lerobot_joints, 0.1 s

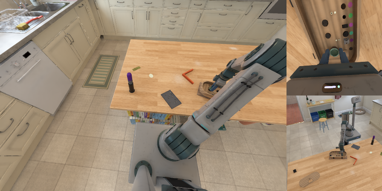R joints 46 42 9 91 -8 48 -96, 493 -359 50, 0 0 -100, -89 46 1, 32. Torso joints 430. Base. Head 5 58. Camera -8 156 667, 53 5 -85, 9 -100 0
{"j1.pos": 45.8, "j2.pos": 41.6, "j3.pos": 9.0, "j4.pos": 91.0, "j5.pos": -8.0, "j6.pos": 48.5, "j7.pos": -95.9, "grip.pos": 29, "t1.pos": 430.4, "forward.pos": 0.0, "left.pos": 0.0, "turn_left.pos": 0.0, "pan.pos": 5.0, "tilt.pos": 58.1}

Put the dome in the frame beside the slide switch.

{"j1.pos": 45.7, "j2.pos": 42.6, "j3.pos": 8.9, "j4.pos": 91.2, "j5.pos": -8.3, "j6.pos": 47.2, "j7.pos": -95.6, "grip.pos": 26, "t1.pos": 430.4, "forward.pos": 0.1, "left.pos": 0.0, "turn_left.pos": 0.0, "pan.pos": 4.9, "tilt.pos": 58.0}
